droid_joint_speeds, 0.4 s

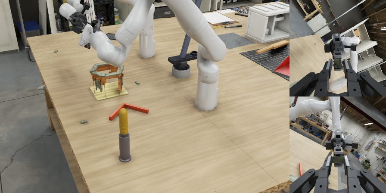R joints -34 60 -58 104 -65 51 169, 508 -18 343, -2 100 5, 87 -1 50, 28. L joints -15 43 -21 104 -82 78 85, 510 27 344, 0 -100 0, -50 0 87, 28. Camera 864 1395 827, -36 -78 -51, -91 42 0

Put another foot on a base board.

[0.00, 0.00, 0.00, 0.00, 0.00, 0.00, 0.00, 0.99, -0.08, 0.00, 0.03, 0.00, 0.07, 0.07, -0.01, 0.67]
